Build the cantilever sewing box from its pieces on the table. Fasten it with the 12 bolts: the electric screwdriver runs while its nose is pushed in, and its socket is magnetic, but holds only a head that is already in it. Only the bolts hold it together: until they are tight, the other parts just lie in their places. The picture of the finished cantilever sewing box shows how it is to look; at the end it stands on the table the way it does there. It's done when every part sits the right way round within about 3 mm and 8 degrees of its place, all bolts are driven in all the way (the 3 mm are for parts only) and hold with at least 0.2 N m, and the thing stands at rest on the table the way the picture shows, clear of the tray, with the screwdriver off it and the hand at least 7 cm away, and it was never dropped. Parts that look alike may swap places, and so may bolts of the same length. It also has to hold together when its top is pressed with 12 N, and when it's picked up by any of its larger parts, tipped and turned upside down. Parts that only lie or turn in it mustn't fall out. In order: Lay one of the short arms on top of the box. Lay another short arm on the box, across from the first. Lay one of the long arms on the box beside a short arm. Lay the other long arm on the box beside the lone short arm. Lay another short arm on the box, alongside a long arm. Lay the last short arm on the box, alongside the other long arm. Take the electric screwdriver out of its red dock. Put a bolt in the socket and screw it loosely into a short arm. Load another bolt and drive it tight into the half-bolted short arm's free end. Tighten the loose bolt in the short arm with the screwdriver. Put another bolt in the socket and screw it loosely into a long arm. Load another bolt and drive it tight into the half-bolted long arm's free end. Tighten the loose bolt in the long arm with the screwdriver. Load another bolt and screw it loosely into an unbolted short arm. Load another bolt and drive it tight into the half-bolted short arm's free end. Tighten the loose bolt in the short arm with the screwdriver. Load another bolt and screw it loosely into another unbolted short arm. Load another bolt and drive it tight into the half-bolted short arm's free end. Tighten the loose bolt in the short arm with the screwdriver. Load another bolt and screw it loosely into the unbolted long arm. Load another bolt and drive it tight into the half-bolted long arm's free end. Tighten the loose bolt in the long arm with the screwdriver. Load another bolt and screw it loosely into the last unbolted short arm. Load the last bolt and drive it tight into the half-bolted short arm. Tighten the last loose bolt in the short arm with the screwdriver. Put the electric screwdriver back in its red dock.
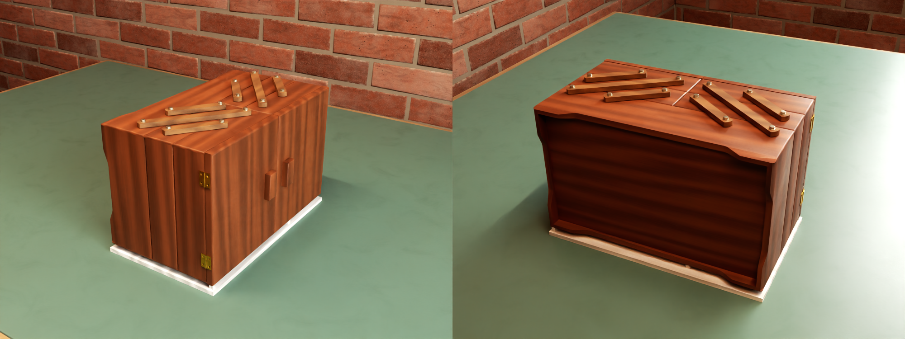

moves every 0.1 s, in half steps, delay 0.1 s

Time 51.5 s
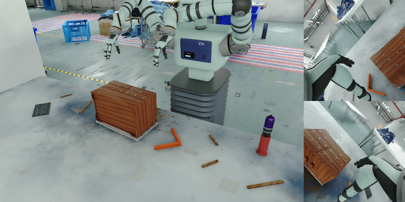C530 R440606569502600501447502415081t513490603i518589604m503589605e478540654 L504594507501600498552501586081t513510603i518411604m503411605e586536500

R503496501 L503498501
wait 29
R504498500
R504500491501496502500
R506506477503488501500
R509512461503480501500e445526481
R511518447501476502500
R512520435499472503500e417556470 L503496501
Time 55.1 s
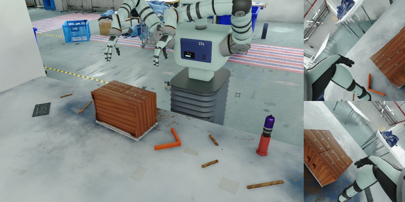C530 R441608562501600503457503410081t513490603i518589604m503589605e467545649 L504594507501600498552501586081t513510603i518411604m503411605e586536500

R514518430495472503500
R510514427487476502500
R502510429479482499500
R487506439474490498500e432634476
R470502455471502497500e451640483
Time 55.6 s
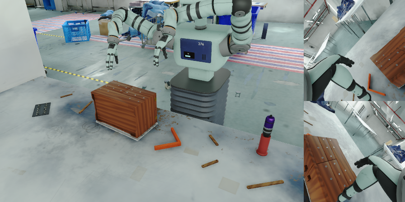C530 R441614542500600493478494403081t513490603i518589604m503589605e445573641 L504594507501600498552501586081t513510603i518411604m503411605e586536500

R452504473471514492500e470644490
R438510493473522491500e489642497
R430518513477528489500e506632504
R429522528481532489500e517612507
R436530537488530490500e522594507
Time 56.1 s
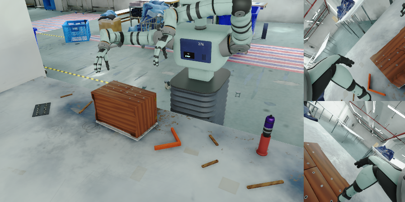C530 R425617538506595469460474412081t513490603i518589604m503590605e443609642 L504594507501600498552501586081t513510603i518411604m503411605e587536500

R448528535494524492500e521570505
R468518525495518496500
R487508514e510522502
R498500505500504500500
hold
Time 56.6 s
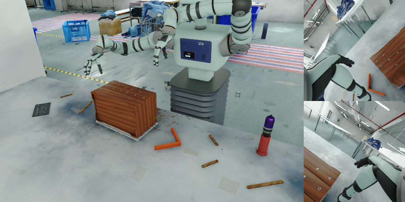C530 R415623545506593463444472422081t513490603i518589604m503590605e447620643 L504594507501600498552501586081t513510603i518411604m503411605e587536500

hold
hold
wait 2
L504500503502502499500
L505504504506508499500
L505510506510514497500e504532469
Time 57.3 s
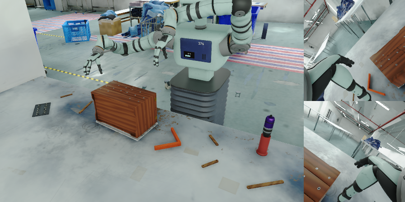C530 R415623545505593463444472422081t513490603i518589604m503590605e447619643 L504594507502600500553499585081t513510603i518411604m503411605e587537499

L506516508516520496500e504550455
L509518504521528496500e511562447
L512518501524532499500e519574441
L518518495524534503500e527588439
L523516484524536508500e539602440
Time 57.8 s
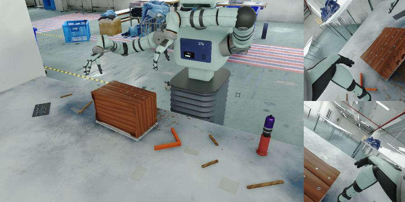C530 R415623545505593463444472422081t513490603i518589604m503590605e447619643 L506599509506598516572484568081t513510603i518411604m503411605e592554484

L529514469524536512500e550612443
Re501498497 L537512454520534517500e559618454
L548514440515530521500e570620466
L560518429510524524500e583612482
L573532422503518523500e587614494
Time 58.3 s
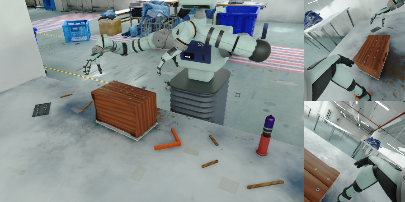C530 R415623544505593463444472422081t513490603i518589604m503590605e447619643 L515604498499594533591488539081t513510603i518411604m503411605e610586473

L578532415496514522500e589602506
L584536414491510518500e590588517
L590538420488506515500e587574525
L589536432483502511500e581558531
L587532442481502507500e571544533
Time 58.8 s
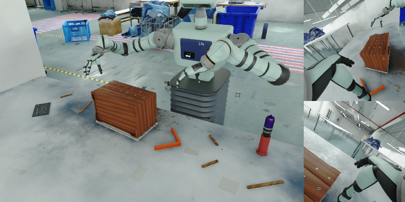C530 R415623544505593463444472422081t513490603i518589604m503590605e447620643 L537613475483595527595508529081t513510603i518411604m503411605e635608479

L580526455483502502500
L568522465484500499500e548522527
L552516474488500499500
L532510484493500499500
L516504492495500498500
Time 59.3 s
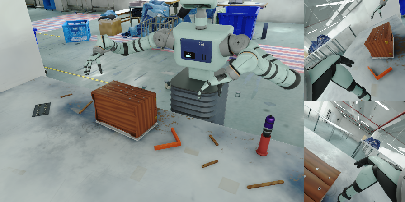C530 R415623545505593463444472422081t513490603i518589604m503590605e447620643 L556620464481597514595515526081t513510603i518411604m503411605e648614486

L506500499
hold
hold
hold
hold
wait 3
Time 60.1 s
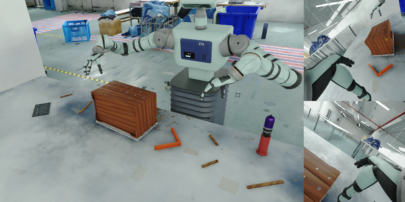C530 R415623545505593463444472422081t513490603i518589604m503590605e447619643 L557621463481598512595515526081t513510603i518411604m503411605e649614486

Li499500500m500508500
Li497500500m500529494
Li496500500m501547476
Li496500500m502543464
Lm502525466
hold
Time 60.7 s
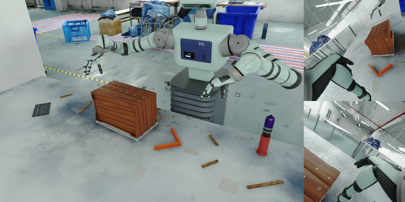C530 R415623545505593463444472422081t513490603i518589604m503590605e447619643 L557621463481598512595515526061t513510603i513412604m505461573e649614486

hold
Lm500501495
hold
L504500503t500498501i500503501
L505512506t500492501i500508501
L508528512501500497500t500489501i500512501
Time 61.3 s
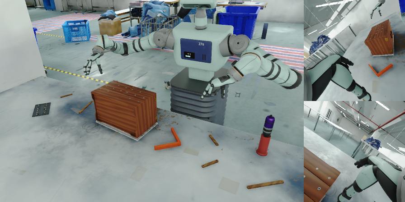C530 R415623545505593463444472422081t513490603i518589604m503590605e447619643 L557621464481598512595515526059t513510603i513414605m505464563e649615487

L513552520500502496500t500488501i500511500
L516574528499502494500e515544528
L515588530501500493500t500494499i500506499
L513596529501500493500t500497498i500510499
L515600530501502493500t500493499i500511500
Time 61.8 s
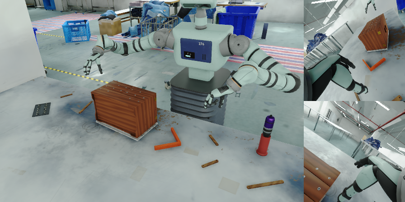C530 R415623545505593463444472422081t513490603i518589604m503590605e447619643 L560641470486598512596510526037t513496605i513429605m505464563e654626495

L519600528501502493500t500490500i500512500e510554542
L517602525499500494500t500489500i500512500
L514600520499500494500t500489500i500512500
L512590514501502493500t500490500i500505500e494544537
L507578510499502494500t500490500i500505500
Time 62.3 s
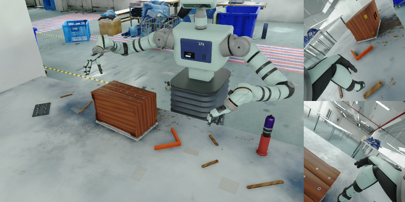C530 R415623545505593463444472422081t513490603i518589604m503590605e447619643 L564669476493599513597504525015t513483605i513446606m505464562e655640506

L505562506497500495500t500492500i500501500
L504544503t501491497i502513496m500500499
L501524502t502477491i505526488m500500498
L501510502500500500500t504467482i507535478m500500497
Lt504471483i506526481
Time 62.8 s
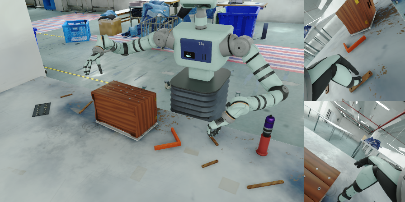C530 R415623545505593463444472422081t513490603i518589604m503590605e447619643 L565683477496599513597501524000t514468602i515461601m505464561e654645510

L501498502t504474485i505522484m500500497
L501498502t506477488i504517488m500500497
Lt505509505i497483507m500500503
Lt503515508
hold
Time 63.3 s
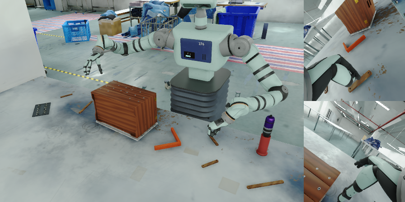C530 R415623545505593463444472422081t513490603i518589604m503590605e447619643 L565683477496599513597501524000t508459599i516468598m505464559e654645511

hold
Lt504508503
Lt502503501
Lt501501500
hold
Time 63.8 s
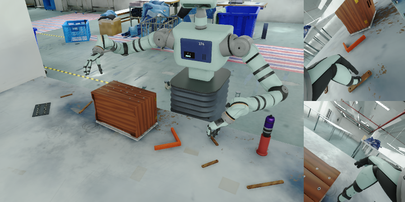C530 R415623545505593463444472422081t513490603i518589604m503590605e447619643 L565683477496599513597501524002t513471605i513451605m505464562e654645511

hold
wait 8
L502498499500500496500
L499504494503502485500
L500508491507504478500
L501508493504502482500
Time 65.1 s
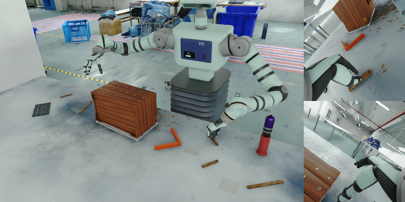C530 R415623545505593463444472422081t513490603i518589604m503590605e447619643 L565685476505599515597491523002t513471605i513451605m505464562e651643506

L501506497
L501506502
L501504502500502500500
hold
hold
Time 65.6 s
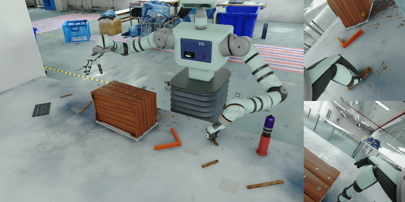C530 R415623545505593463444472422081t513490603i518589604m503590605e447619643 L565687476509598516597487522002t513471604i513451605m505464562e649643504

hold
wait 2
L504500503
L505500502
L508500503
L510500502
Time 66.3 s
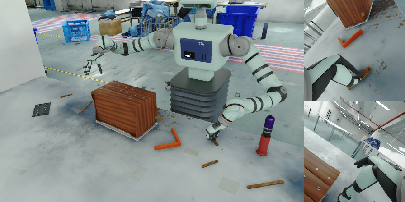C530 R415623545505593463444472422081t513490603i518589604m503590605e447619643 L565687476509598516597487522001t513471604i513451605m505464562e650642505

L511500503t499501500
L511498503
L511498503t499501500
L512498505
L511498503499498503500
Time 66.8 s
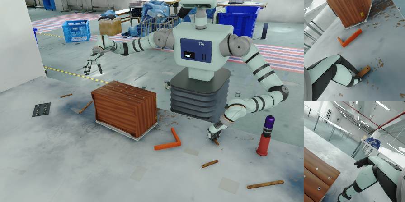C530 R415623545505593463444472422081t513490603i518589604m503590605e447619643 L568687476509598516597488522002t512471604i513450605m505464562e652642506

L507498501498498505500t500499500
L505498502497498515500t501497500e511516526
L505498502496498522500t501496499i501504499
L505498502495498516500t501494498i501507498m500500498
Lm500500497
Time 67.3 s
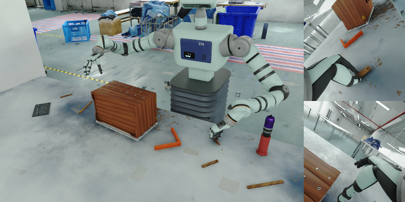C530 R415623545505593463444472422081t513490603i518589604m503590605e447619643 L569687477497599513597499524000t513470604i514451605m505464562e656645512

Lt501495499i501506498
Lm500500497
L501498502
L503496501m500500498
L503490501m500500498
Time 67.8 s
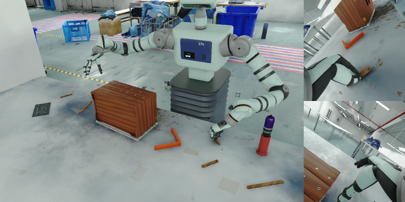C530 R415623545505593463444472422081t513490603i518589604m503590605e447619643 L569686477496599512597501524000t513467604i514453605m505463558e656645512

L503486501i500505499
L503488501t500495498
Lt500495498i500505498m500499499
Lt500494498i501506498m500499498
Lt500493498i501507498
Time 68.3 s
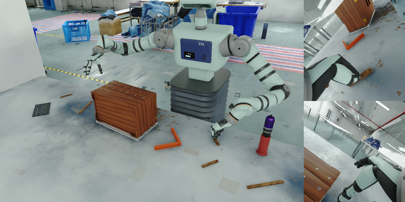C530 R415623545505593463444472422081t513490603i518589604m503590605e447619643 L569684477496599512597501524000t513466603i514457604m505462555e657644512

Li501506498m500500498
Lt501493498m500500498
Lt501492497i501507497
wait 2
Lt501495498i501504498
Lt500504500i499496500m500500502
Lt500512501i499487501m500500505
Lt500514501i499485501m500501508
Li499488501
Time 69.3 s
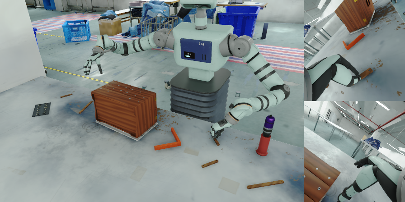C530 R415623545505593463444472422081t513490603i518589604m503590605e447619643 L569684477496599512597501524006t513474604i513447605m505463558e656644512

hold
Lm500500502
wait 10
L500496500
L497494499
L495492498
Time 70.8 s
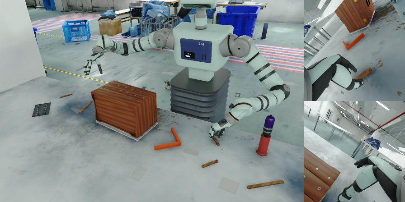C530 R415623545505593463444472422081t513490603i518589604m503590605e447619643 L569684477496599512597501524014t513480604i513442605m505463562e656644511

L495492498
L496492500
hold
hold
hold
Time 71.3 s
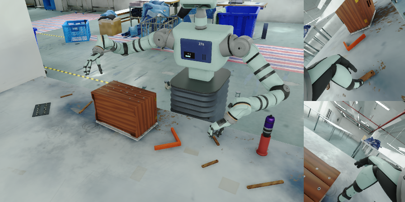C530 R415623545505593463444472422081t513490603i518589604m503590605e447619643 L568683476496599512597501524014t513479604i513442605m505463562e655643510

hold
Lt500497500i500503500
Lt500495500i500504500
L501498502499500503500i500505500
Lt500496500i500505500
L503498501t500497500i500505500
Lt500497500
Li500503499
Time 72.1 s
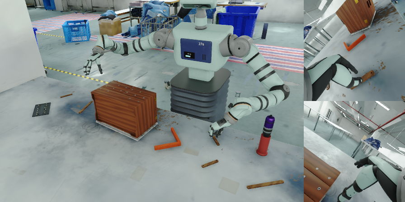C530 R415623545505593463444472422081t513490603i518589604m503590605e447619643 L568683476495599512597502524005t513473604i513449605m505463562e656644511

Lt500494498i501507498m500500498
Lt501490497i502510497m500500497
hold
Lm500500497
Lt499505502i499493502m500500502
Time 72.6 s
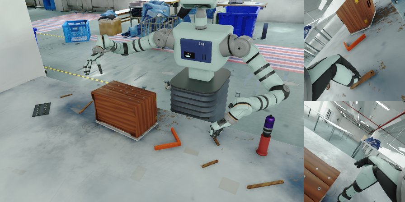C530 R415623545505593463444472422081t513490603i518589604m503590605e447619643 L568683476495599512597502524000t514466602i515457603m505463559e656644511

Lm500500502
Lm500500502
Lm500500502
hold
L499502503502508490500
L499506503503518480500
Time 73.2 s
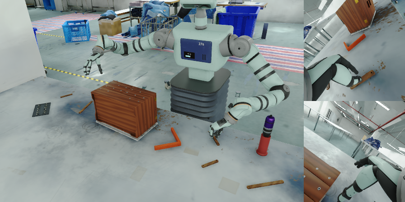C530 R415623545505593463444472422081t513490603i518589604m503590605e447619643 L568684476496599512597501523002t513471604i514450605m505463562e655643509

L500506500503518480500
L500506500503514487500
L501506502501508493500
L501508502501502497500
hold
